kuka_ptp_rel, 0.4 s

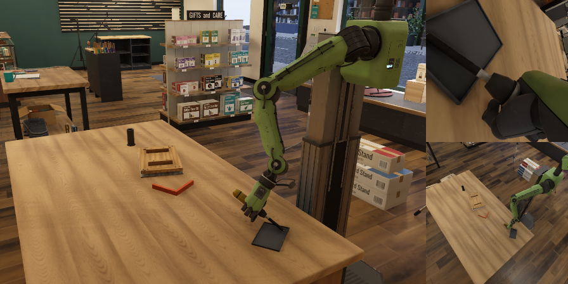R joints -49 45 83 -49 78, 28 -555 19, -48 -11 -87, 52 -83 -19, 0, tips 35 65 102, 20 39 66, 5 38 66, -10 36 60. Torso joints 850. Base. Camera 1005 -1273 750, -81 47 -34, 49 87 1

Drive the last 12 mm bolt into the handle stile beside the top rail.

PTP_REL {A1 -0.24, A2 0.24, A3 0.75, A4 -0.85, A5 0.19}
